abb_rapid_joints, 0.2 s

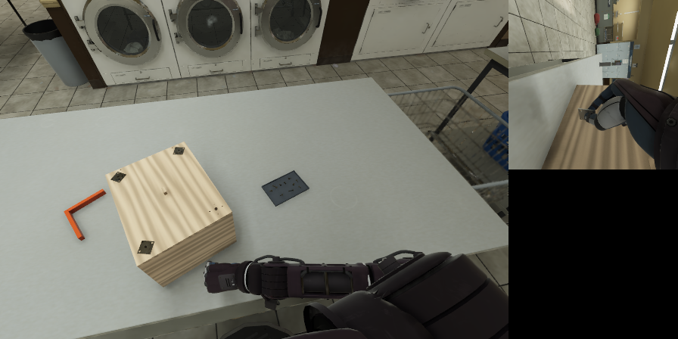R joints 0 41 -57 116 -3 -21 -24, 328 -18 88, 69 11 -72, 0 99 15, 0, tips 13 34 103, 14 45 104, 6 38 53, -9 36 47, -18 35 43. Torso joints 781. Base. Head -26 51. Camera 118 -35 736, 56 -27 -78, -44 -90 0
MoveAbsJ [-0.4,41.1,-57.3,115.5,-2.9,-20.6,-23.8], vmax, fine, tool0;
g_MoveTo 0.0;
Set_thumb [13.1,33.8,103.0];
Set_index [14.0,44.8,103.5];
Set_middle [5.6,37.7,52.5];
Set_ring [-8.9,35.7,46.9];
Set_little [-18.4,35.2,42.9];
Set_torso [781.2];
Set_base [0.0,0.0,0.0];
Set_head [-25.8,51.4];

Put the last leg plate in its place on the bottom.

MoveAbsJ [-1.9,40.9,-54.5,122.9,0.2,-25.6,-19.6], vmax, fine, tool0;
g_MoveTo 0.1;
Set_thumb [13.4,39.9,100.4];
Set_index [15.0,38.1,100.6];
Set_middle [5.5,37.7,52.5];
Set_ring [-9.1,35.9,46.7];
Set_little [-18.0,35.2,42.9];
Set_base [-0.1,0.0,0.0];
Set_head [-25.7,51.4];
